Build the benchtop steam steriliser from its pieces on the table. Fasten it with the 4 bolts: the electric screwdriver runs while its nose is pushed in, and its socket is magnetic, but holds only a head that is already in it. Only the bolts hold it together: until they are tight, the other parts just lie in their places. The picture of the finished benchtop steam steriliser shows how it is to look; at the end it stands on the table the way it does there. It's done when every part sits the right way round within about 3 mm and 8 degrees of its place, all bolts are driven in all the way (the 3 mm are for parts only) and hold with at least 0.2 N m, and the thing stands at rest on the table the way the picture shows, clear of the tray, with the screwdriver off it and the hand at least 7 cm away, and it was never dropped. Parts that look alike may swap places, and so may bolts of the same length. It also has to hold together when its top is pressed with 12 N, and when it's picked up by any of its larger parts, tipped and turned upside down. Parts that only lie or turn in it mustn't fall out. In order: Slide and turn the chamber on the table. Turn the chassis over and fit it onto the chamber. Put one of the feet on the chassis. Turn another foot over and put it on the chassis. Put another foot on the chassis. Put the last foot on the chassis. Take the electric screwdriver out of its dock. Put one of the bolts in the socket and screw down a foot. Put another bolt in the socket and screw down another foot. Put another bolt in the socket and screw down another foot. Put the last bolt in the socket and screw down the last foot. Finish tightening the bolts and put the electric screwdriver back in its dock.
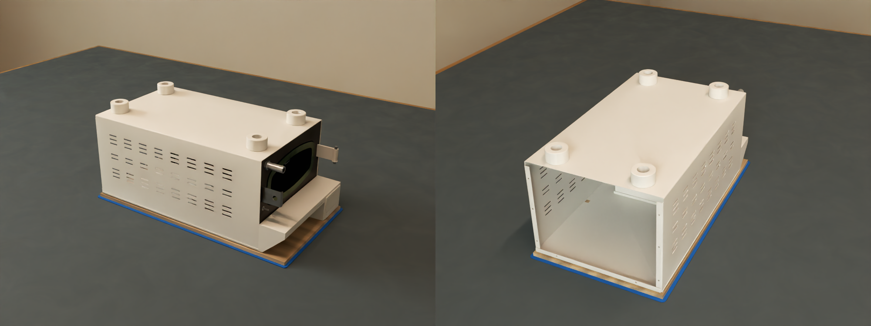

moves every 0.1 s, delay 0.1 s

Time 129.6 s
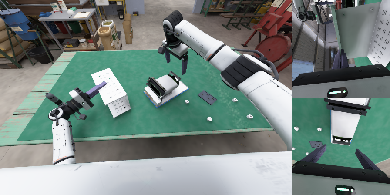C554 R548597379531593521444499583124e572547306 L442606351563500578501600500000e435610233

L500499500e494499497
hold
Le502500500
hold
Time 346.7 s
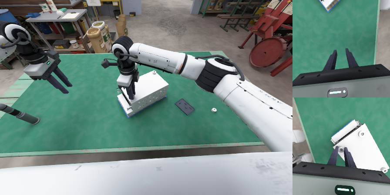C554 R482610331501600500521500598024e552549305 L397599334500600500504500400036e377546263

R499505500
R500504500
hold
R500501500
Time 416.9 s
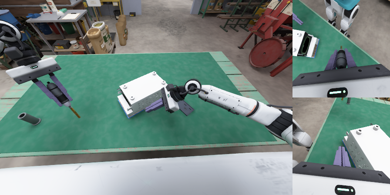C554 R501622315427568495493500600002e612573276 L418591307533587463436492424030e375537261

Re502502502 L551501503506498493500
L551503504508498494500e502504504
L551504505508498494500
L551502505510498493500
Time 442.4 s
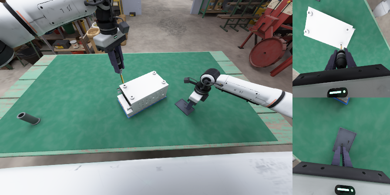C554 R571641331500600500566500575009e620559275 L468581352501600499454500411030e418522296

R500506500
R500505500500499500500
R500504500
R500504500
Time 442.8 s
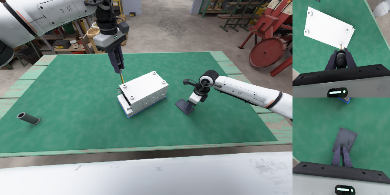C554 R571643331500600500565500576009e620560275 L468581352501600499454500411030e418521296

R500505499
R501504500
R501503500
R500503500
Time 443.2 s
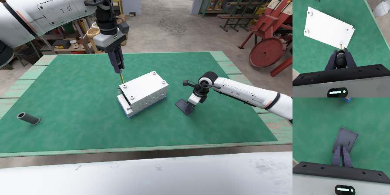C554 R572645331500600499565500576009e620561275 L468581352501600499454500411030e418522296

hold
R500502500
R500502500
R500502500
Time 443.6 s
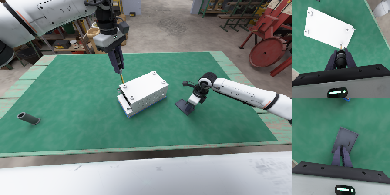C554 R572646331500600500565500576009e619561275 L468581352501600499454500411030e418522296

R500503500
R500500500
hold
hold
hold
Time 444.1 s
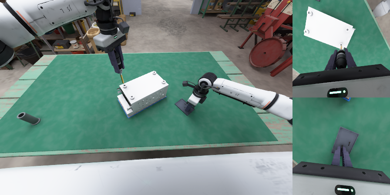C554 R572646331500600500565500576009e619561275 L468581352501600499454500411030e418522296

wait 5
R500501500
R500501500500500500491
hold
hold
hold
hold
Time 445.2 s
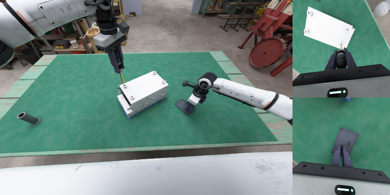C554 R572646331500600500565500576002e619561275 L468581352501600499454500411030e418522296

R500501499
hold
hold
hold
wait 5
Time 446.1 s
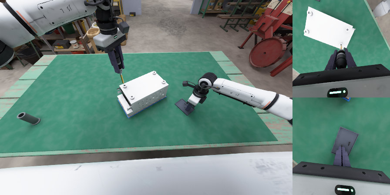C554 R572646331500600500565500576002e619561275 L468581352501600499454500411030e418522296

hold
hold
hold
hold
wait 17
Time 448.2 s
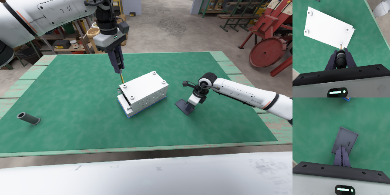C554 R572646331500600500565500576002e619561275 L468581352501600499454500411030e418522296

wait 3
L499500500500500499500
L496502502497500494500
L493504504494500489500
L491505505493500487500
L492506504494500488500
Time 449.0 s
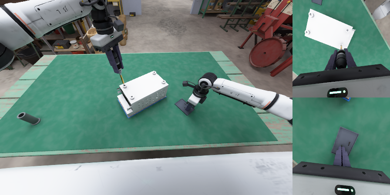C554 R572646331500600500565500576002e619561275 L466582353513599493454500411030e416525295

L494507503496500491500
L497507502497500494500
L499504501498500497500
hold
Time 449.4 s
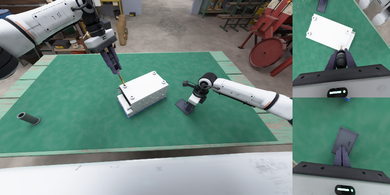C554 R572646331500600500565500576002e619561275 L463586354526596487454500411030e415529295

hold
hold
hold
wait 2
L499500501
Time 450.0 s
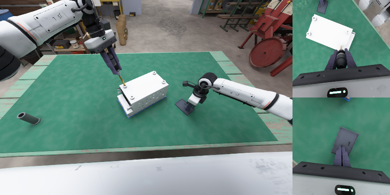C554 R572646331500600500565500576002e619561275 L463586354526596487454500411030e415529295

L499501501
L500502500
hold
L499501500
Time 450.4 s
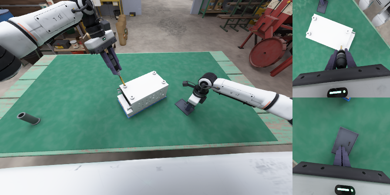C554 R572646331500600500565500576002e619561275 L463586354525596487454500411030e415529295

hold
L499501500
L498502501
hold
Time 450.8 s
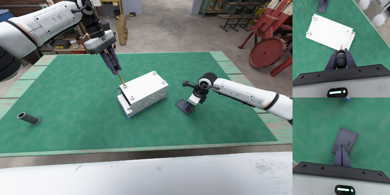C554 R572646331500600500565500576002e619561275 L463586355526596487454500411030e415529295

L498502501
L500501500501500502500
L502501499502500504500
L503501499502500505500
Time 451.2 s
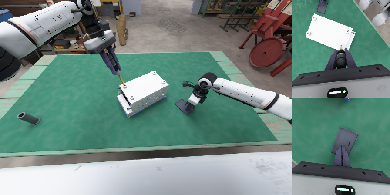C554 R572646331500600500565500576002e619561276 L463586354524596488454500411030e415529295

L503501499502500504500
L503501498502500504500
L503501498502500505500
L503501498502500505500
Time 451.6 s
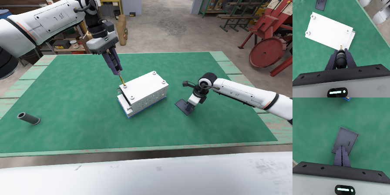C554 R572646331500600500565500576002e619561276 L465586354519598491454500411030e415528295

L503502498502500504500
L503502499502500504500
L504502499502500505500
L504502498502500505500
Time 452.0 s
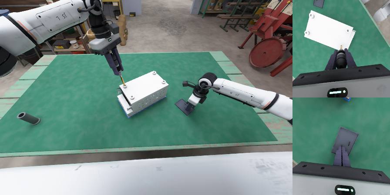C554 R572646331500600500565500576002e619561276 L466586353513599494454500411030e416526296

R500500500 L499500501500500499500
L497501502
L498501501499500499500
hold
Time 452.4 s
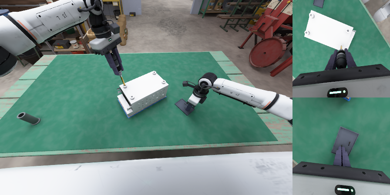C554 R572646331500600499565500576002e620561275 L466586353514599493454500411030e416526295

hold
L500501500
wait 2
L500502500500500501500
L501502499501500502500
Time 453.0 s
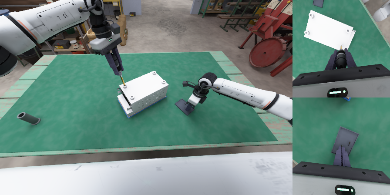C554 R572646331500600499565500576002e619561275 L466586353514599493454500411030e416526296

L502503498501500504500
L503503498502500505500
L504503498502500505500
L504502498501501504500
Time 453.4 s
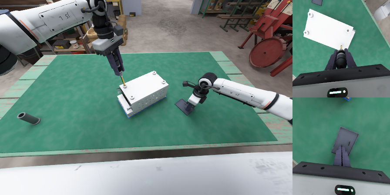C554 R572646331500600500565500576002e619561276 L467586352508600496454500411030e416525296

L504502498501501504500
L504502497502500504500
L503502497502500504500
L502502498501500503500
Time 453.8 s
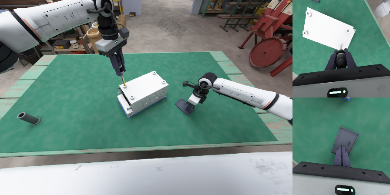C554 R572646331500600500565500576002e619561276 L469586351502600499454500411030e418524296

hold
hold
L499502500499500500500
hold
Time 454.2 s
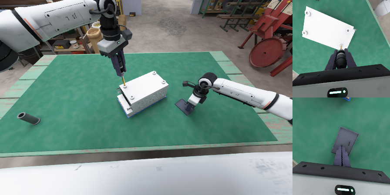C554 R572646331500600500565500576002e619561275 L469586351501600500454500411030e418524296

hold
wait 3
L499502500
L498501500
hold
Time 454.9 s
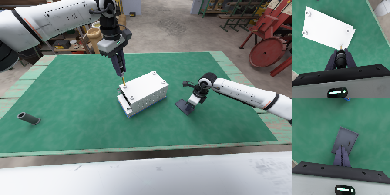C554 R572646331500600500565500576002e619561275 L469585351501600500454500411030e418524296

hold
hold
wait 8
Le501506501
hold
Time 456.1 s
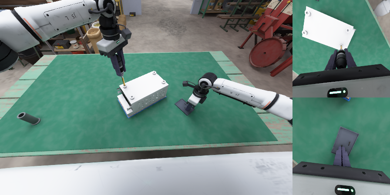C554 R572646331500600500565500576002e619561275 L469585351501600499454500411030e418525296

hold
L501496500
L501494500
L500493500
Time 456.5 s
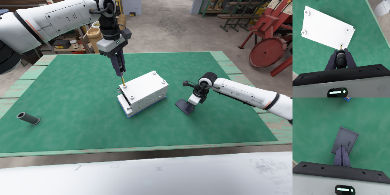C554 R572646331500600500565500576002e619561275 L469585351500600499454499411030e419525296

L500494500
L500493500
L501492500
L501489500
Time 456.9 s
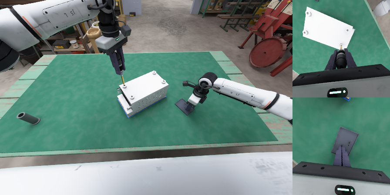C554 R572646331500600500565500576002e619561275 L469582351500600499454499411030e419523296

L500487500
L498492501
L495501503
hold
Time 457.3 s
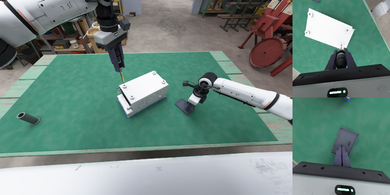C554 R572646331500600500565500576002e619561275 L468579352500600499454499411030e419522296

L498501501
L500500500
hold
hold
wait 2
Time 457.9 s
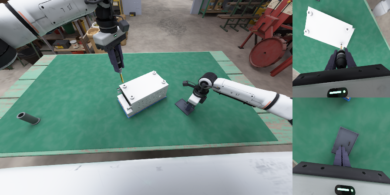C554 R572646331500600499565500576002e619561275 L468580352500600499454499411030e419522296

hold
hold
hold
hold
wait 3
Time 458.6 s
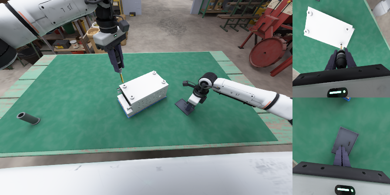C554 R572646331500600499565500576002e619561275 L468580352500600499454499411030e419522296

hold
hold
hold
hold
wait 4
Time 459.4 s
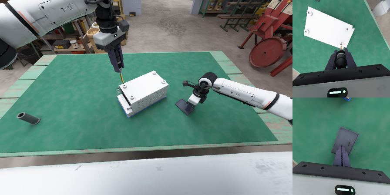C554 R572646331500600499565500576002e619561275 L468580352500600499454499411030e419522296

L499500500499500499500
L496503501496500494500
L492507502494500488500
L490509503493500486500
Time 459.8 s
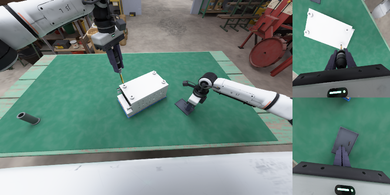C554 R572646331500600500565500576002e619561275 L466582352510599494453499412030e417525296

L491508503494499488500
L495507502496499491500
L497506501497500494500
L498503501
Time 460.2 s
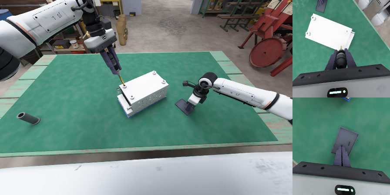C554 R572646331500600500565500576002e619561275 L463585354525596487454500411030e415530295

hold
L500499500500500500500
hold
hold
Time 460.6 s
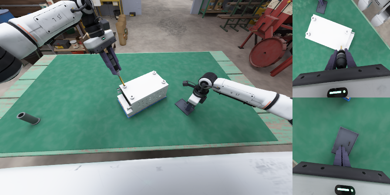C554 R572646331500600499565500576002e619561275 L463585354526596486454499411030e415530295

hold
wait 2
L500500501
hold
L500501501
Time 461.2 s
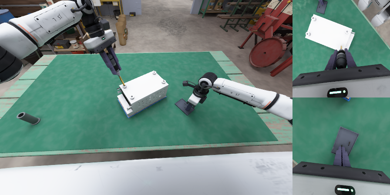C554 R572646331500600499565500576002e619561275 L463586354525596486454499411030e415530295

L500502501
L499501501
L498501501
L498502501
